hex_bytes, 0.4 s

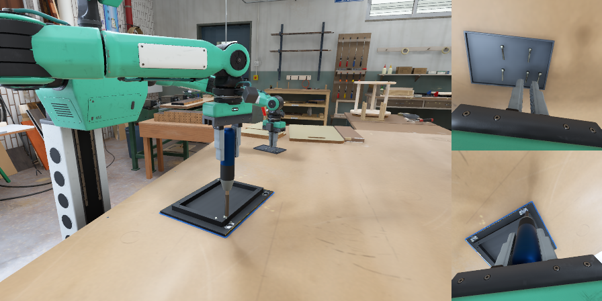R 5 182 611, 0 100 0, -78 0 -63, 35. L 243 349 1337, 0 100 0, 69 0 -73, 12. Base. Camera 391, 0 28 96, 100 0 0

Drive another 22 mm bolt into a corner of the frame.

7EE7EF908800800800FF8800800800800800800E35800800800
